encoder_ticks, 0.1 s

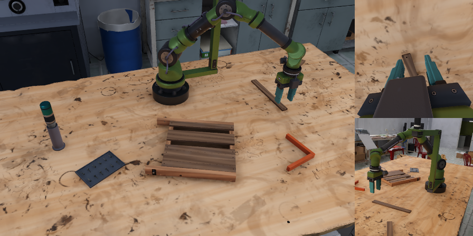R joints -55 40 4 83 -22 68 42, 269 416 75, 0 -1 -100, -1 -100 1, 48. Camera 1163 -335 857, -74 23 -64, 30 95 0
1425,2502,2090,2989,1802,2818,2522,48

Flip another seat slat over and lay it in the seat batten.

1443,2533,2135,2962,1768,2811,2506,48
